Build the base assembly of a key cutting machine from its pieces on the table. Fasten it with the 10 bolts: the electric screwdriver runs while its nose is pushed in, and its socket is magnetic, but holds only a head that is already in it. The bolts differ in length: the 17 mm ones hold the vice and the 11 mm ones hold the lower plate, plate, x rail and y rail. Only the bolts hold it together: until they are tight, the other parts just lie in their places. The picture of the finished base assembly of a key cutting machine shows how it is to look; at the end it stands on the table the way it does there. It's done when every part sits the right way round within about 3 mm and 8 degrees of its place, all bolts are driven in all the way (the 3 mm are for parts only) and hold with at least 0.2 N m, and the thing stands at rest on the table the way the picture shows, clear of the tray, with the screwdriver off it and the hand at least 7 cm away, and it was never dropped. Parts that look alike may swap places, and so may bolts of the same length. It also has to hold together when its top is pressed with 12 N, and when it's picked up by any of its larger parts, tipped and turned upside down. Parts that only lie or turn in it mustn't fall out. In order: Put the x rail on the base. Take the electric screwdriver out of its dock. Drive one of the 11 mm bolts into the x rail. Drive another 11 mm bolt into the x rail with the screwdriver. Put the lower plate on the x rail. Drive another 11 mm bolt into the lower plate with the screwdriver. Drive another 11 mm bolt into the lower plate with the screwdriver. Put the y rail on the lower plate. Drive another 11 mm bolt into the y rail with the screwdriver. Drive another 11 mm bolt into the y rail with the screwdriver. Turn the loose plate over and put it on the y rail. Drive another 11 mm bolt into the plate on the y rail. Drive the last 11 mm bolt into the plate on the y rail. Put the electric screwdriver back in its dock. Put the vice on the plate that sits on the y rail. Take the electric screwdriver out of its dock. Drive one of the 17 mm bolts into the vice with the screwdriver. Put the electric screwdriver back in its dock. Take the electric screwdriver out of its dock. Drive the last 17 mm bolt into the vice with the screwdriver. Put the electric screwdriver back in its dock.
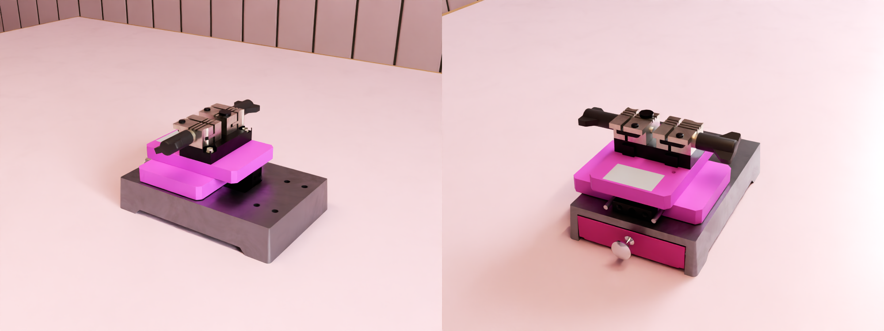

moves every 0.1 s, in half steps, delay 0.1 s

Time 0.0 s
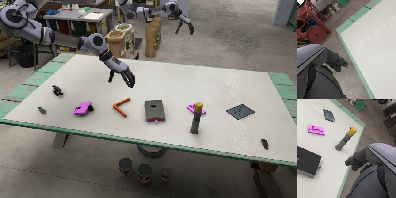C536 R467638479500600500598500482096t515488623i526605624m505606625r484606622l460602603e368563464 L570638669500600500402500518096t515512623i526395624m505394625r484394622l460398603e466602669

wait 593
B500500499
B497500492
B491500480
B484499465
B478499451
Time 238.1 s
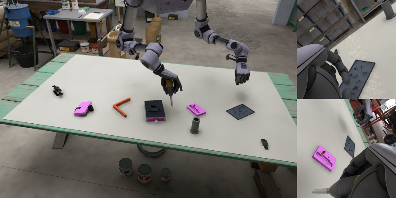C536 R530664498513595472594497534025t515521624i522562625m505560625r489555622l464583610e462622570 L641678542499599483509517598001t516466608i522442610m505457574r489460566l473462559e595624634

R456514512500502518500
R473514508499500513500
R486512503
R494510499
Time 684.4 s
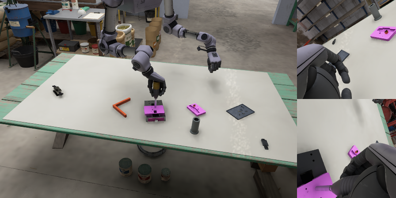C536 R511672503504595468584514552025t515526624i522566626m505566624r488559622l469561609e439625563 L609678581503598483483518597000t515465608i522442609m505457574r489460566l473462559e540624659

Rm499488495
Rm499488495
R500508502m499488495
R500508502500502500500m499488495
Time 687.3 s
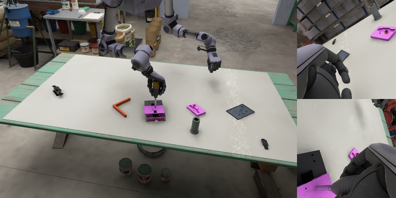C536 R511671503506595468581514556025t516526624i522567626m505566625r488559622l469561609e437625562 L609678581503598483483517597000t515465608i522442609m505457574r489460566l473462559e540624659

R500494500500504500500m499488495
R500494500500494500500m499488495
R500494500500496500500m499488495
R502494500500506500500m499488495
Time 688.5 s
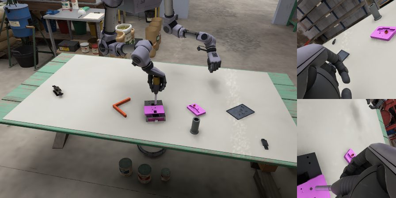C536 R511664503506595468582514555025t515526624i522567626m505566625r488559622l469561609e439625562 L609678581503598483483518597000t515465608i522442609m505457574r489460566l473462559e540624659

R500486500m499488495
Rm499488495
Rm499488495
Rm499488495
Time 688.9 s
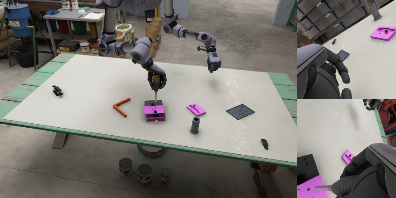C536 R511661503505595469583513554025t515526624i522567626m505566625r488559622l469561609e439625561 L609678581503598483483518597000t515465608i522442609m505457574r489460566l473462559e540624659

Rm499488495
Rm499488495
Rm499488495
Rm499488495
Rm499488495
Rm499488495
Rm499488495
Rm499488495
Rm499488495
Rm499488495
Rm499488495
Rm499488495
Rm499488495
Rm499488495
Rm499488495
Rm499488495
Rm499488495
Rm499488495
Rm499488495
Rm499488495
Rm499488495
Rm499488495
Rm499488495
Rm499488495
Rm499488495
Rm499488495
Rm499488495
Rm499488495
Rm499488495
Rm499488495
Rm499488495
Rm499488495
Rm499488495
Rm499488495
Rm499488495
Rm499488495
Rm499488495
Rm499488495
Rm499488495
Rm499488495
Rm499488495
Rm499488495
Rm499488495
Rm499487495
Rm499487495
hold
Rm499487494
Rm499487494
Rm499487494
hold
Rm499487495
Rm499487495
hold
Rm499487494
Rm499487494
Rm499487494
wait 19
Rm499487494
Rm499487494
hold
hold
hold
hold
hold
hold
hold
hold
Rm499487494
Rm499487494
Rm499487494
Rm499487494
Rm499487494
Rm499487494
Rm499487494
Rt504539484m499487494
Rm499487494
Rm499487494
Rm499487494
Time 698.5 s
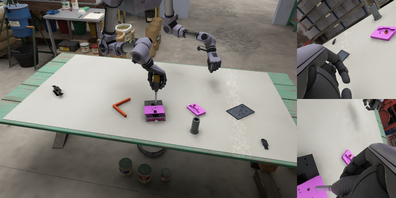C536 R511661503505595469583513554025t514526624i522567626m505566625r488559622l469561609e439625561 L609678581503598483483518597000t515465608i522442609m505457574r489460566l473462559e540624659

Rm499487494
Rt506539483m499487494
Rm499487494
Rm499487494
Rm499487495
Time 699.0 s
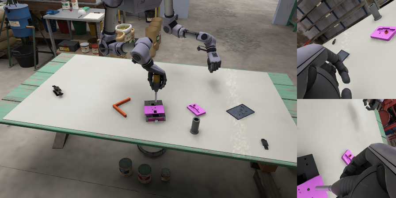C536 R511661503505595469583513554025t515526624i522567626m505566625r488559622l469561609e439625561 L609678581503598483483518597000t515465608i522442609m505457574r489460566l473462559e540624659

Rm499487495
Rm499487495
Rm499487494
Rm499487494
Rm499487494
hold
hold
Rm499487495
Rm499487495
hold
Rm499487494
Rm499487494
Rm499487494
hold
hold
Rm499487495
Rm499487495
hold
Rm499487494
Rm499487494
Rm499487494
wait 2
Rm499487495
Rm499487495
hold
Rm499487494
Rm499487494
Rm499487494
hold
Rm499487495
Rm499487495
hold
Rm499487494
Rm499487494
Rm499487494
Rt506539484
hold
Rm499487495
Rm499487495
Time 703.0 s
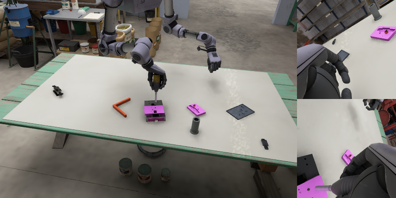C536 R511661503505595469583513554025t515526624i522567626m505566625r488559622l469561609e439625561 L609678581503598483483518597000t515465608i522442609m505457574r489460566l473462559e540624659

hold
Rm499487494
Rm499487494
Rm499487494
Rm499487494
Rm499487494
Rm499487494
hold
Rm499487495
Rm499487495
Rm499487494
Rm499487494
Rm499487494
Rm499487494
Rm499487494
Rm499487494
Rm499487494
Rm499487494
Rm499487494
Rm499487494
Rm499487494
Rm499487494
Rm499487494
Rm499487494
Rm499487495
Rm499487495
Rm499487494
Rm499487494
Rm499487494
Rm499487494
Rm499487494
Rm499487494
Rm499487494
Rm499487494
Rm499487494
Rm499487494
Rm499487494
Rm499487494 B501501495
Rm499487494 B505503485
Rm499487494 B509506472
Rm499487494 B512509459
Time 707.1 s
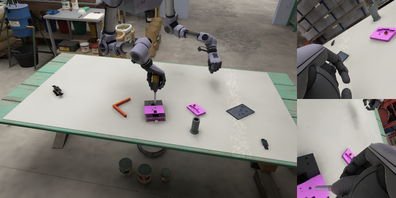C536 R510661502505595469585513552025t515526624i522567626m505566625r488559622l469561609e439625562 L609678577502598483486517598000t515465608i522442609m505457574r489460566l473462559e542624658

Rm499487494 B515511448
Rm499487494 B519512439
Rm499487494 B521514432
Rm499487494 B522515428
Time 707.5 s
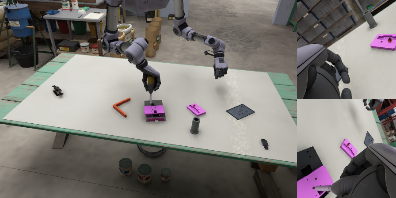C536 R503661498499595468592513537025t515526624i522567626m505566625r488559622l469561609e442625568 L613678556499598483503517598000t515465608i522442609m505457574r489460566l473462559e559624647

R500498500500500502500m499487494 B523515426
Rm499487494 B524515425
Rt505539484 B524514425
Rm499487495 B521513430
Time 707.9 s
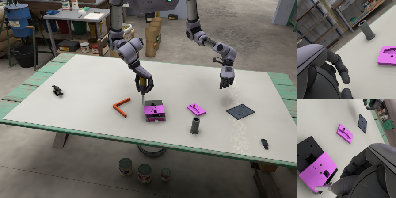C536 R492661495492595469598513516025t515526624i522567626m505566625r488559622l469561609e449625576 L613678526496598483524517595000t515465608i522442609m505457574r489460566l473462559e580624628

B520513435
Rm499487494 B517512443
Rm499487494 B514510454
Rm499487494 B510507465
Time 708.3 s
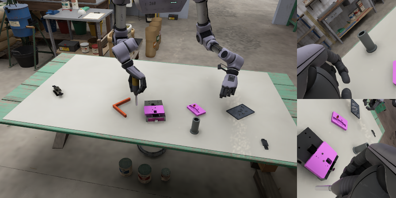C536 R483661494486595471599513497025t515526624i522567626m505566625r488559622l469561609e455625582 L607678502492598484542517589000t515465608i522442609m505457574r489460566l473462559e594624607

Rm499487494 B507504478
Rm499487494 B503502490
Rm499487494 B501503492
Rm499487494 B501506484
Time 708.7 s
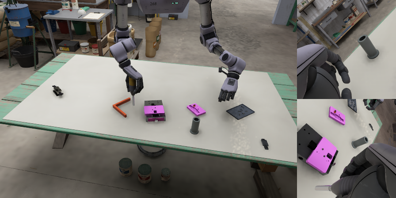C536 R480661494485595472599514491025t515526624i522567626m505566625r488559622l469561609e458625584 L604678495491598485547517587000t515465608i522442609m505457574r489460566l473462559e598624598

Rm499487494 B503511471
Rm499487494 B505516457
Rm499487494 B507520446
Rm499487494 B508522437
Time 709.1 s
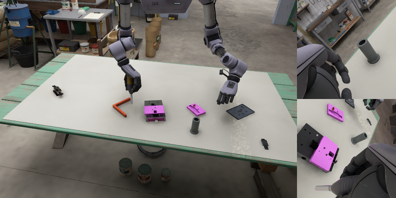C536 R476661498482595474597514482025t515526624i522567626m505566625r488559622l469561609e463625588 L600678486490598486555517581000t515465608i522442609m505457574r489460566l473462559e604624592

Rm499487494 B509524431
Rm499487494 B509526427
R500498500m499487494 B510528423
Rm499487494 B510527424
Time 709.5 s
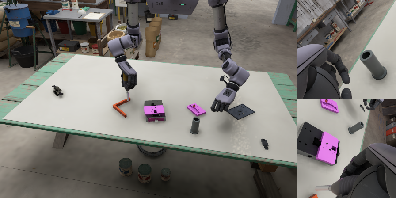C536 R470661506477595478591513461025t515526624i522567626m505566625r488559622l469561609e476625598 L589678469487598488571517568000t515465608i522442609m505457574r489460566l473462559e614624572

Rm499487494 B509525428
Rm499487494 B508524432
Rm499487494 B507522439
Rm499487494 B506519448
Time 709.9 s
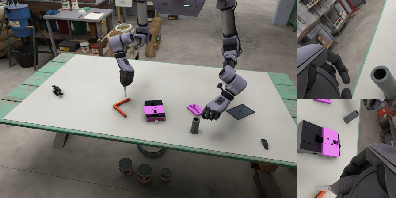C536 R466661516473595484581513443025t515526624i522567626m505566625r488559622l469561609e492625604 L575678454485598491584517551000t515465608i522442609m505457574r489460566l473462559e621624549

Rm499487494 B505515458
Rm499487494 B504510471
Rm499487494 B502505484
Rm499487494
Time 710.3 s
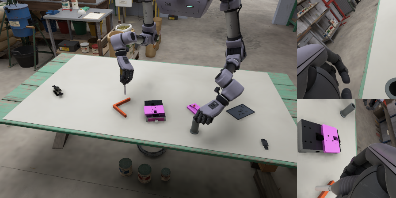C536 R465661521471595487574513434025t515526624i522567626m505566625r488559622l469561609e501625606 L566678448484598493589517541000t515465608i522442609m505457574r489460566l473462559e623624535

Rm499487494
Rm499487494
Rm499487494
Rm499487494
Rm499487494
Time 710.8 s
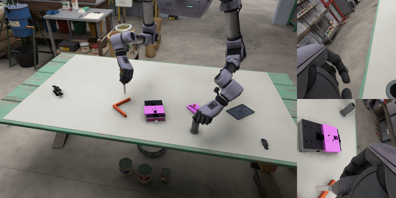C536 R465661522471595487574514434025t515526624i522567626m505566625r488559622l469561609e502625606 L565678448484598493590518541000t515465608i522442609m505457574r489460566l473462559e623624534

Rm499487494
Rm499487494
Rm499487494
Rm499487494
Rm499487494
Rm499487494
Rm499487494
Rm499487494
Rm499487494
Rt504539483m499487494 Lt500501500i500499500
R495496495500504500500m499487494 L504500499500496500500t500505500i500496500
R487492489500510500500m499487494 L510502500502490500500t501508500i501492500
R472486478500522500500m499487494 L524504498504478501500t500510501i501490501
R460480468500532498500m499487494 L536506498506466501500t500511501i501490500
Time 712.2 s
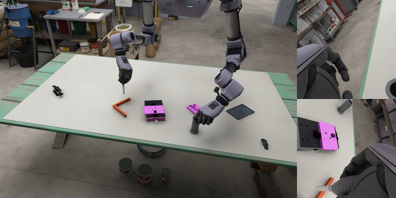C536 R463660520470595489570514430025t514526624i522566626m505566625r488559622l469561609e502626605 L567678447484599493587517546009t515470608i522436609m505457574r489460566l473462559e623623535

R451474458500542498500m499487494 L549508497508456500500t500508501
R442470452500548500500t506539484m499487494 L555506498508450500500t500504500
R443470450500548502500m499487494 L561508498508446500500t500501499
R448470454501542504500m499487494 L561512498508444500500
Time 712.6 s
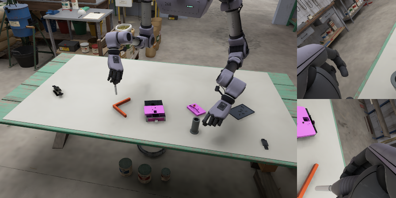C536 R451655511469595499544513411025t514526624i522567626m505566625r488559622l469561609e496627596 L578680447486599495566514574022t515479609i523428609m505457574r489460566l473462559e628621540

R461476466501532504500m499487495 L561514498508444498500
R474484477499522502500m499487495 L561512498508444498500
R487492489499510502500m499487495 L559512499508444498500
R495496497500504502500m499487494 L562512500508442498500
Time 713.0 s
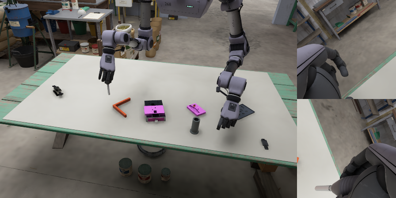C536 R444651505469595505524513404025t515526624i522567626m505566625r488559622l469561609e494628586 L591682447488599496531508595022t515479608i523428609m505457574r489460566l473462559e631620546

Rm499487494 L561512498506444499500
Rm499487494 L561512496505444497500
Rm499487494 L561512496507442496500
Rm499487494 L561512496508442498500
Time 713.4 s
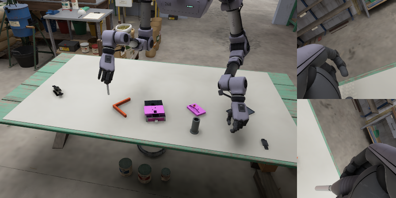C536 R444650505468595506523514404025t515526624i522567626m505566625r488559622l469561609e494628585 L605685446490599496489503599022t515479608i523428609m505457574r489460566l473462559e632619548

Rm499487494 L561512496505444497500
Rm499487495 L563510496505442497500
Rm499487495 L561510496505442497500
R500498498m499487494 L561510496505444497500
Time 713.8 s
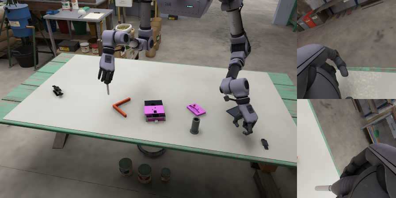C536 R443650505468595506523514404025t515526624i522567626m505566625r488559622l469561609e494628585 L618687446492600497449498586022t515479608i523428609m505457574r489460566l473462559e632619545

Rm499487494 L563512498505444497500
Rm499487494 L564510500505442497500
Rm499487494 L564510500507442494500
Rm499487494 L563510496505442495500
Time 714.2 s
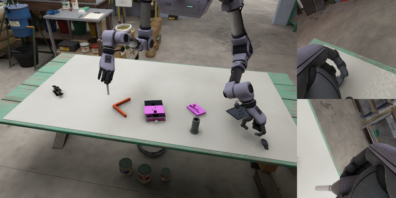C536 R443651505468595506523514404025t515526624i522567626m505566625r488559622l469561609e494628585 L631689445495600498419497558022t515479608i523428609m505457574r489460566l473462559e633620540

Rm499487495 L562510494505442497500
Rm499487495 L561510496505444497500
Rm499487494 L559508497505446495500
Rm499487494 L551510498503452495500
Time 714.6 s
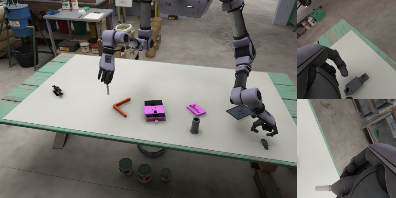C536 R443650505468595506523514404025t515526624i522567626m505566625r488559622l469561609e494628585 L645691445497600500402498519022t515479608i523428609m505457574r489460566l473462559e632619530

Rm499487494 L536508498501466498500
Rm499487494 L522506499502478500500
Rm499487494 L510502500502488500500
Rm499487495
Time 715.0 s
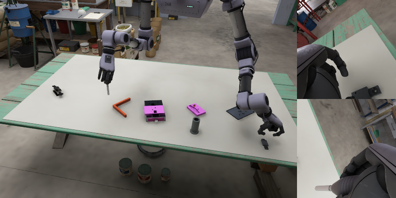C536 R443651505468595506523514404025t515526624i522567626m505566625r488559622l469561609e494628585 L652693444498600500400498496022t515479608i523428609m505457574r489460566l473462559e631618522

Rm499487495 L500500500
Rm499487494
Rm499487494
Rm499487494
Rm499487494
Rm499487494
Rm499487495
Rm499487495
Rm499487494
Rm499487494
Rm499487494
Rm499487494
Rm499487494
Rm499487494
Rm499487495
Rm499487495
Rt506539483m499487494
Rm499487494
